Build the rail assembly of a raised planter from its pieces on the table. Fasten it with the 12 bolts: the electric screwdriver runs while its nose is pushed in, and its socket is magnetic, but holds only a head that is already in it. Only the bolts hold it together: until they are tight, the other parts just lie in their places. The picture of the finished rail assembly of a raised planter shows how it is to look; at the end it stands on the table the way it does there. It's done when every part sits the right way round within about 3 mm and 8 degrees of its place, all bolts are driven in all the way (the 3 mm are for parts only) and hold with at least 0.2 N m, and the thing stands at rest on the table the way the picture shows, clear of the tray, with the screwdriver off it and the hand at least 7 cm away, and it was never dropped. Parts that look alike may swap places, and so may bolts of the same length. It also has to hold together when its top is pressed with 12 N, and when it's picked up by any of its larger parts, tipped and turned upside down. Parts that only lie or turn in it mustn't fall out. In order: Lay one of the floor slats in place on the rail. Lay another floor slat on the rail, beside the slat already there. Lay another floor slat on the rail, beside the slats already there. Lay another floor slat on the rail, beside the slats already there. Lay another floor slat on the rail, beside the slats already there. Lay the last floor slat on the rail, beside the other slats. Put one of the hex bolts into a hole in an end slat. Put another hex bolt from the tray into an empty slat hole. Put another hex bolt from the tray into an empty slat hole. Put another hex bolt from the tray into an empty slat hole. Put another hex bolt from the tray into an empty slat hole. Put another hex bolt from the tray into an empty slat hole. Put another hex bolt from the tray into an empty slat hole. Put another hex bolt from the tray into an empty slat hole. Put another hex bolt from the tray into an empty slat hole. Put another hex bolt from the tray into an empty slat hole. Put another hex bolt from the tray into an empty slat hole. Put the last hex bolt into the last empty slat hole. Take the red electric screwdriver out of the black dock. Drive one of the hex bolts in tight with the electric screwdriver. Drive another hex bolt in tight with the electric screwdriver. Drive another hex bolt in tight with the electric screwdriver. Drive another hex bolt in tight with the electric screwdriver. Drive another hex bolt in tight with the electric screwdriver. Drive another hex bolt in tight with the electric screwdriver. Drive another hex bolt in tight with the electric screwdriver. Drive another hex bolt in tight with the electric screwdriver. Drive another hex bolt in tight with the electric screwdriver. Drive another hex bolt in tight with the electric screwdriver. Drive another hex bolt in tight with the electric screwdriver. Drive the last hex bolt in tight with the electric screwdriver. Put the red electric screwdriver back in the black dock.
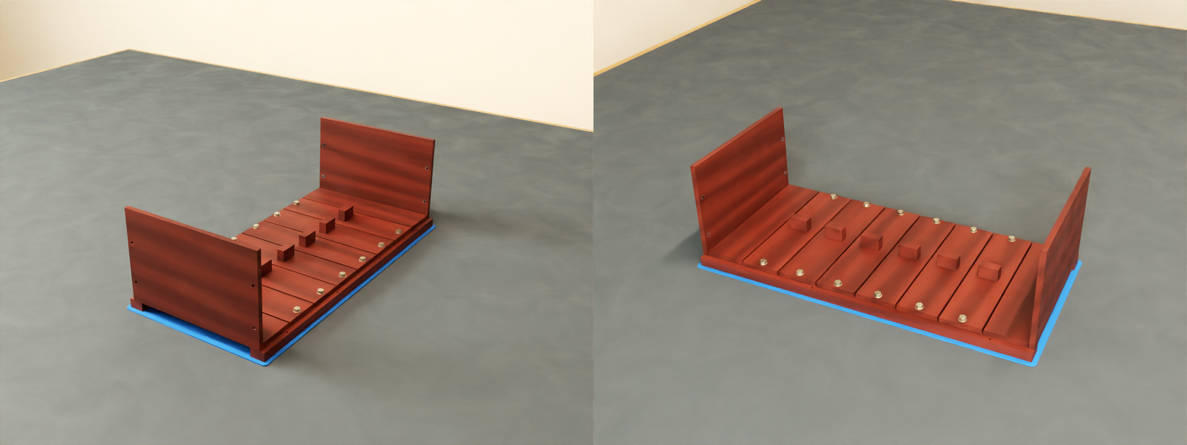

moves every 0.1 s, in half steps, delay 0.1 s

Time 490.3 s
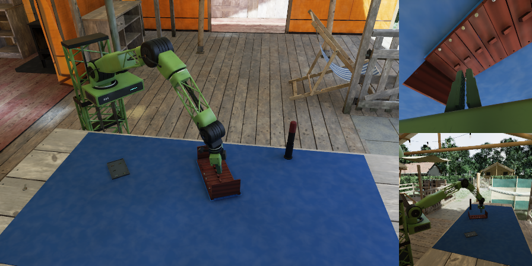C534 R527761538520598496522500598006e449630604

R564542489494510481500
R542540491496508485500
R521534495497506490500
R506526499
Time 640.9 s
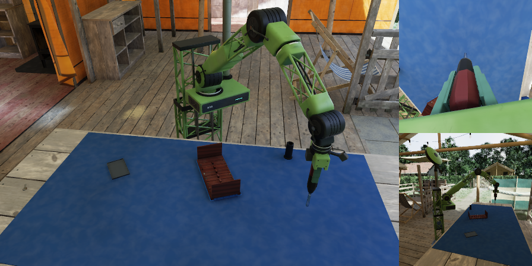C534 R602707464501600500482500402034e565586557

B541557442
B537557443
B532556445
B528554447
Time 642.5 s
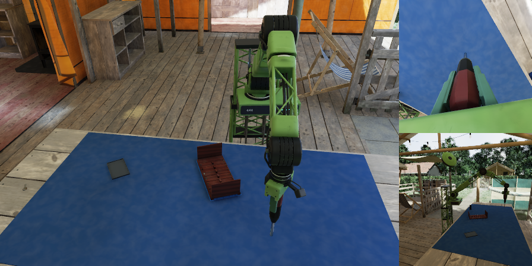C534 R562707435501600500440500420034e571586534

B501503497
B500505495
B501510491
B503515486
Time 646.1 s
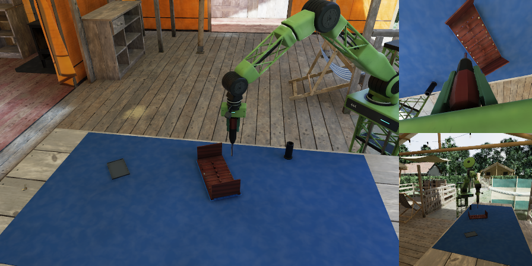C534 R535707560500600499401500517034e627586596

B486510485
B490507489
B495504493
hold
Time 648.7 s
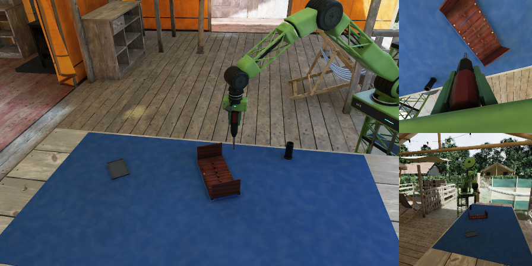C534 R535707569500600499402500519034e629586602

R461550549500498500500
R461562547500496500500
R468566540
R478564529500498502500
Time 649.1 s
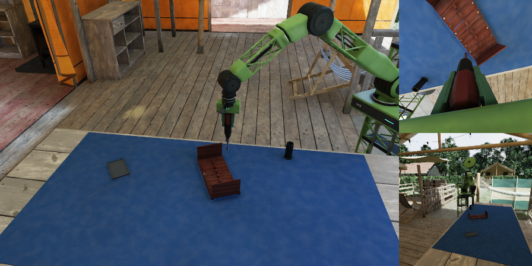C534 R527720579500600499402500517034e621596607

R487556518
R494542513
R497526506
R500516500
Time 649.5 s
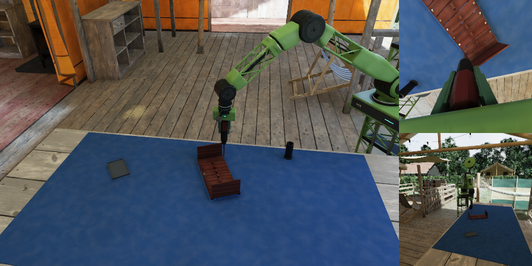C534 R525730582499600499401500517034e617602608

R500506498
hold
hold
hold
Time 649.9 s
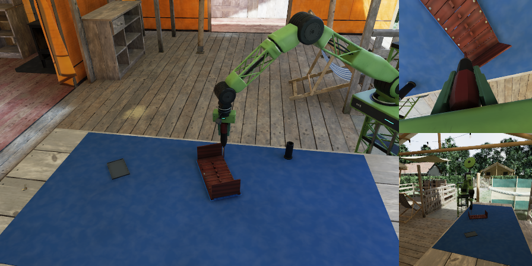C534 R525731582499600499401500517034e616602607

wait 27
R502500498
R503506496
R503508496
R500508500
R500508500
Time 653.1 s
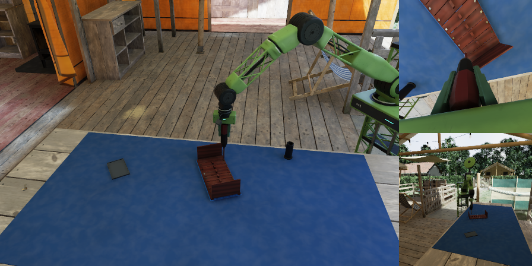C534 R525733581499600499401499517034e616603607

R500508500
R502508500
R502508500
R500508500
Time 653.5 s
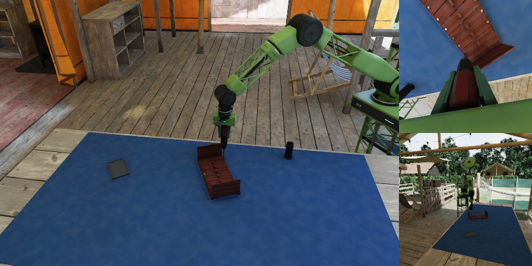C534 R525736581499600499401499517034e615605607

R500508500
R500508500
hold
R500504500
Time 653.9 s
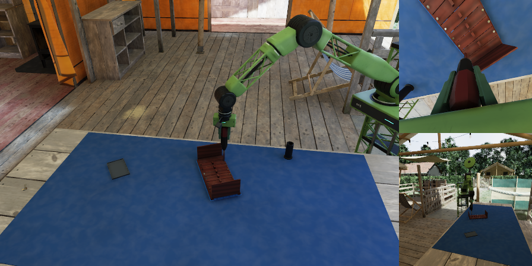C534 R525737581500600499401500517034e615606607

R500506500
hold
R500506500
R500506500
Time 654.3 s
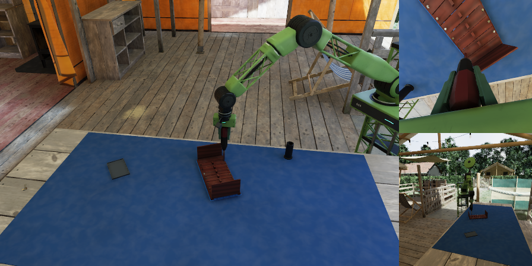C534 R525737581500600499401500517034e615606607

hold
R500508500
hold
hold
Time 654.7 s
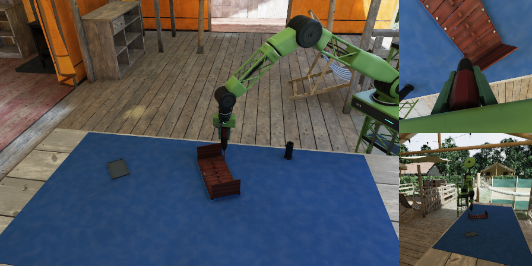C534 R525738581500600499401500517034e615606607

R500506500
hold
hold
R500508500
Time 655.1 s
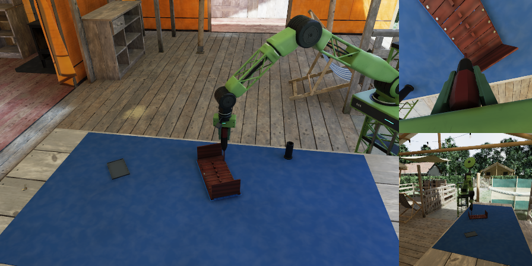C534 R525738581499600499401500517034e615606606

hold
hold
hold
R500508502
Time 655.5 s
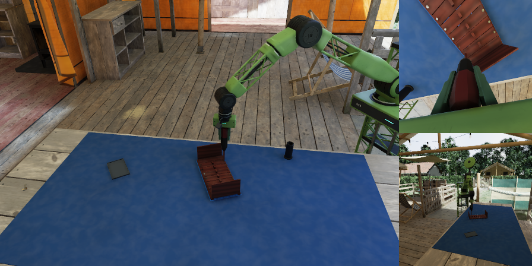C534 R525738581499600499401499517034e615606606

hold
hold
R500508500
hold
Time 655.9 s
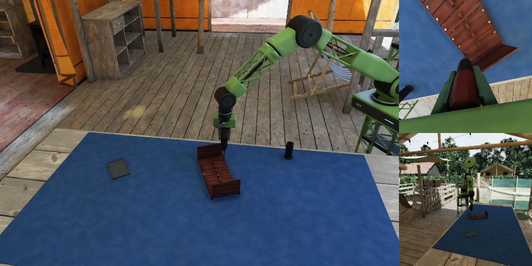C534 R525738581499600499401500517034e614606606

R500508502
hold
hold
R502508502
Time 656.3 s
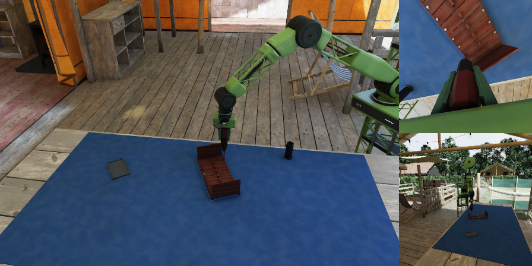C534 R525738581500600498401500517034e614606607

hold
R500508502
hold
hold
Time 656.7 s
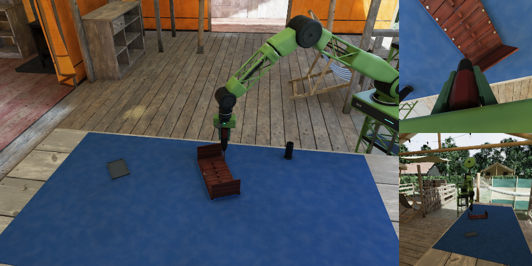C534 R525738581499600499401500517034e614606606

R502508502
hold
hold
hold
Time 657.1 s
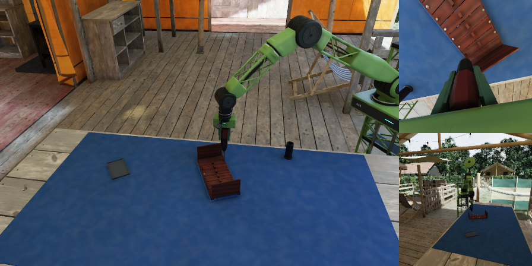C534 R525738581499600499401499517034e614606606

R500508502
hold
hold
hold
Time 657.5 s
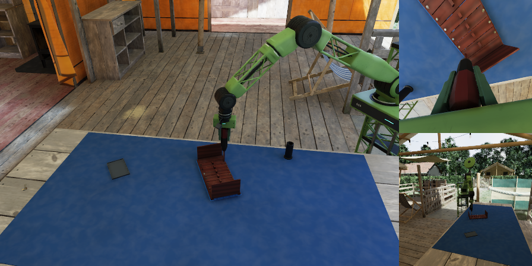C534 R525739581499600498401500517034e614606607

R500508502
hold
hold
R502508502
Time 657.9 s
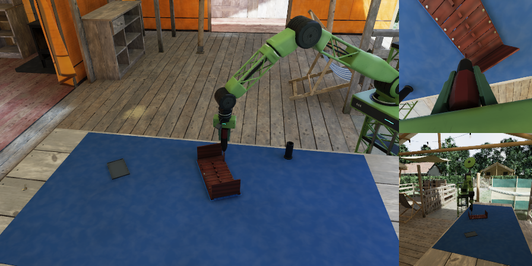C534 R525739581500600499401500517034e614607606

hold
hold
R500508502
hold
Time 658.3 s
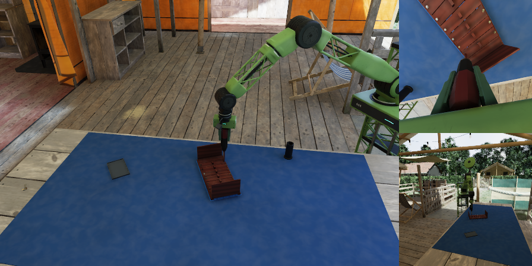C534 R525739581499600498401499517034e614606607

hold
hold
hold
hold
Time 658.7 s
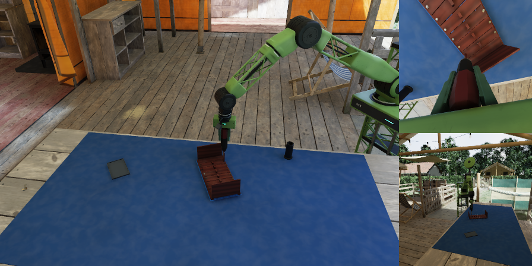C534 R525739581499600498401500517034e614607607

hold
hold
R500508502
hold
hold
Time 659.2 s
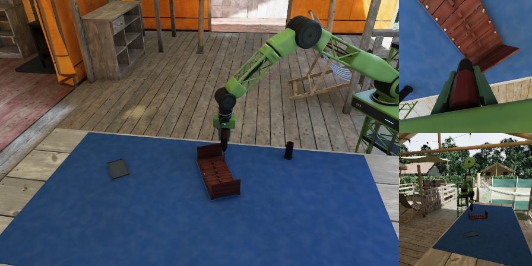C534 R525739581500600498401500517034e614607607

hold
hold
hold
hold
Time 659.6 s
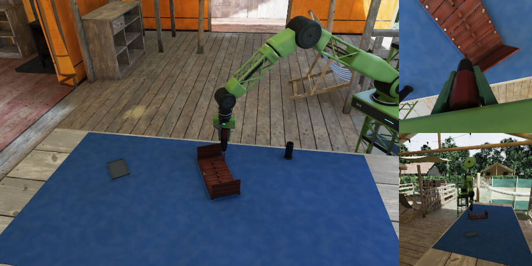C534 R525739581499600498401500517034e614607607

hold
R502496502
R502478502
R503468496
R504464488
R507472477
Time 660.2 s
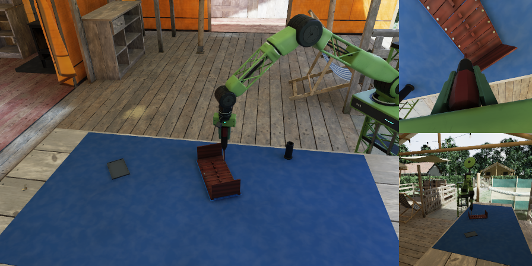C534 R526735580499600499401500517034e616603606

R510482469
R508490469
R507496477
R504498488
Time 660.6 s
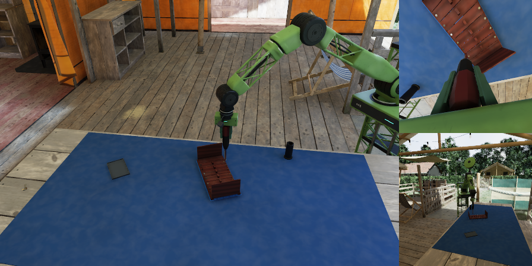C534 R527732574499600499401500517034e618602602

hold
hold
hold
hold
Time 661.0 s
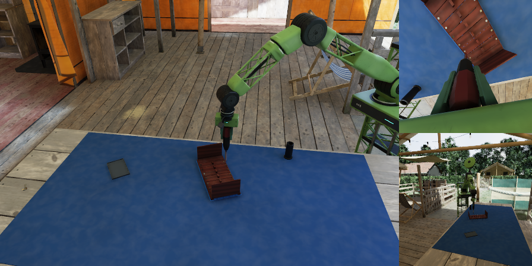C534 R528732573499600499401500517034e618602602

hold
hold
hold
hold
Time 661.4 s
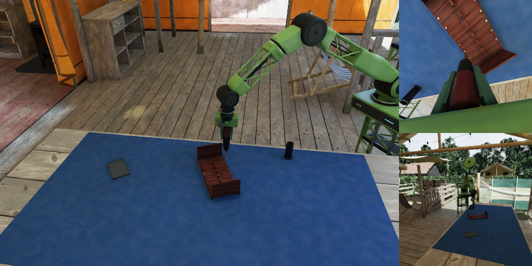C534 R528732573499600499401500517034e618602602

hold
hold
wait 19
R501498496
R502504488
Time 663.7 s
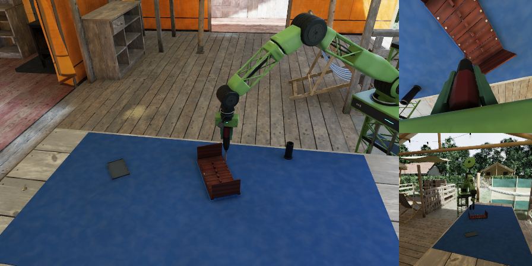C534 R528732573499600499401500517034e618603602

R502508484
R501508490
R500508498
R500508500
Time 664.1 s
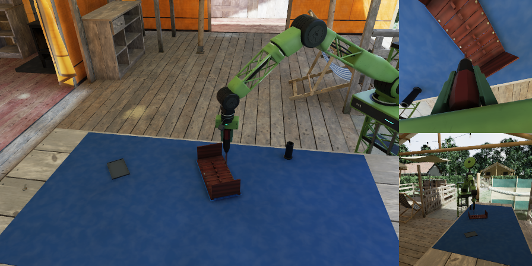C534 R528734571499600499401499517034e617604601

R500508500
R500508500
R500508500
R500510500
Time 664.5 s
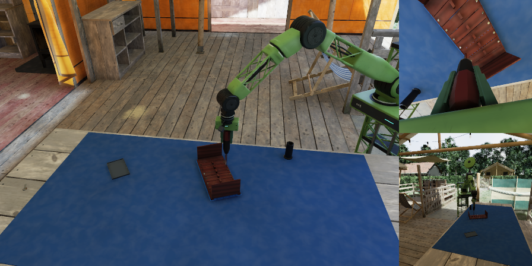C534 R528736571499600499401500517034e617606600

R500508500
R500510500
hold
R502506500
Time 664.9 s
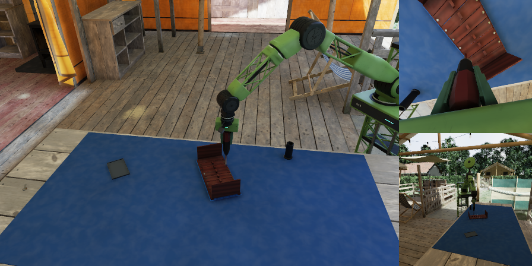C534 R528737571499600500401499517034e616606600

R500506500
R500508500
hold
hold
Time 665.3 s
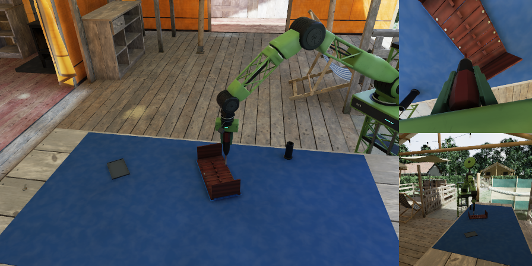C534 R528738571499600500401499517034e616606600

R500506500
R500508500
R500508502
hold
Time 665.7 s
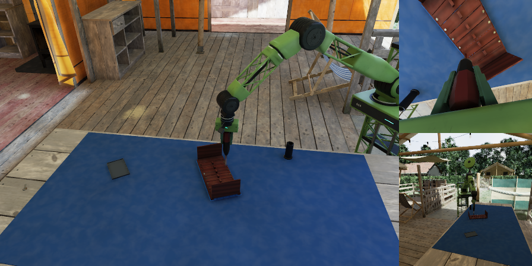C534 R528738571499600500401499517034e616606600

hold
hold
R500508500
hold
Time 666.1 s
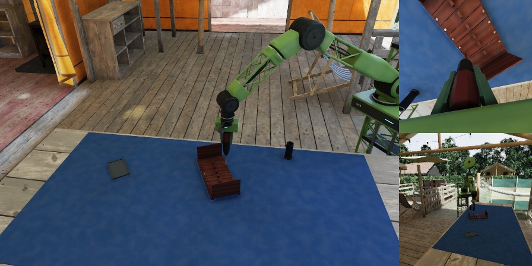C534 R528738571499600499401499517034e616607600

hold
hold
R500508500
hold
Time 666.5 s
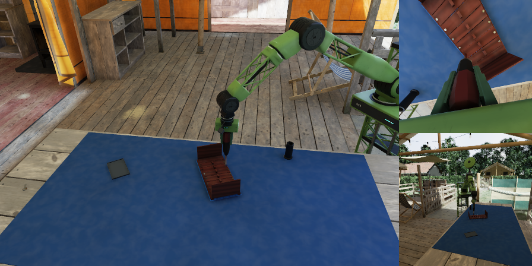C534 R528738571499600499401499517034e616607600

hold
hold
hold
R500508500
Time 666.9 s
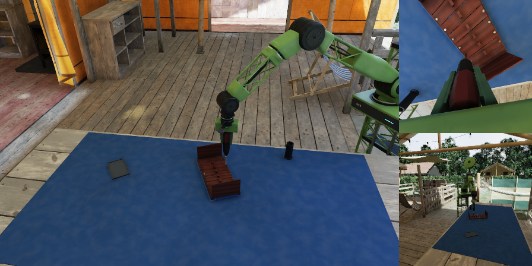C534 R528738571499600499401499517034e616607600

hold
hold
hold
R500508500
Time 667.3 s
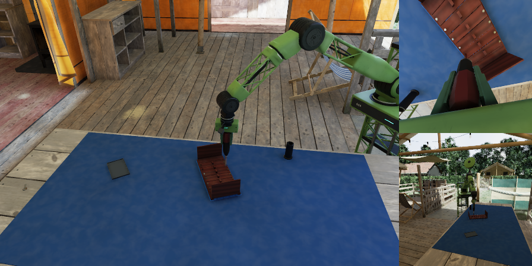C534 R528739571499600499401499517034e616607600

hold
hold
hold
hold
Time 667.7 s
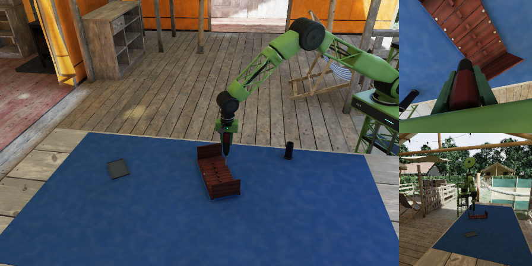C534 R528739571499600499401499517034e616607600

R500508500
hold
hold
hold
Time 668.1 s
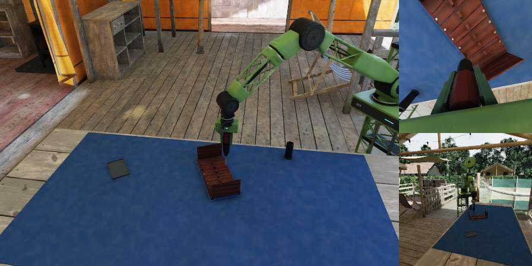C534 R528739571499600499401499517034e616607600

R500508500
hold
hold
R500508500
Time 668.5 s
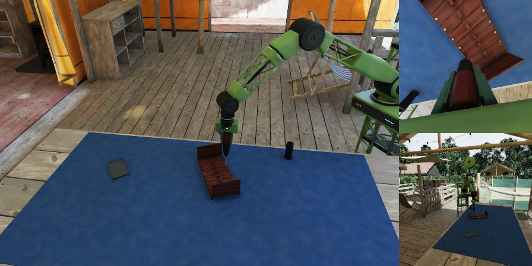C534 R528739571499600499401499517034e616607600

hold
hold
hold
hold
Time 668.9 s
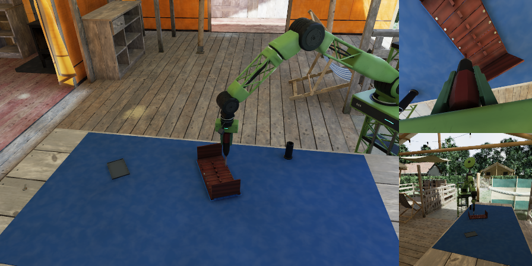C534 R528739571499600499401500517034e616607600

R500508500
hold
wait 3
R500510500
hold
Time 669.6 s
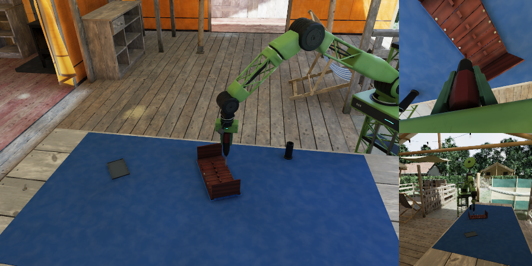C534 R528739571499600499401500517034e616607600

R500508500
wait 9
R500504500
R500490500
R500474498
R503468492
R506466483
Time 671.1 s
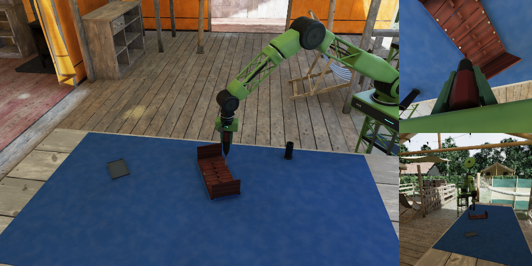C534 R528735571499600499401500517034e617605600

R508476471
R509486465
R508494471
R507496481
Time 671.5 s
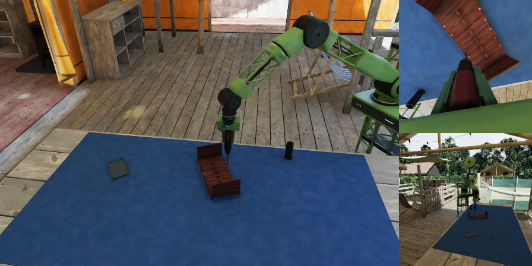C534 R530732564499600499401500517034e619603597

hold
hold
R500498500
hold
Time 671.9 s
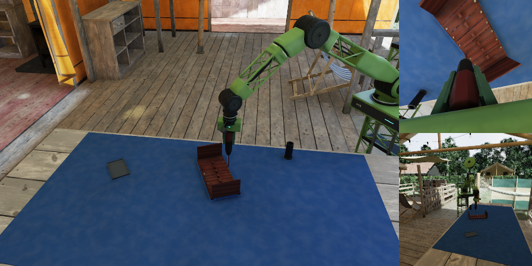C534 R530732563499600499401500517034e620603596

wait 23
R500500498
R499504496
R499506496
R500508498
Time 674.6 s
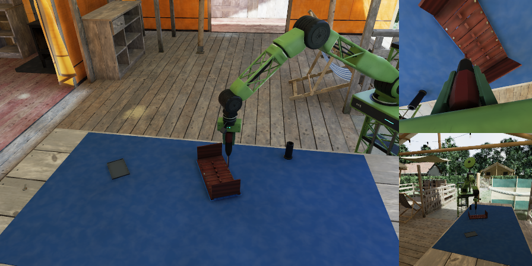C534 R530733562499600499401500517034e619604595

R502508500
R502510500
R500508500
R500508500
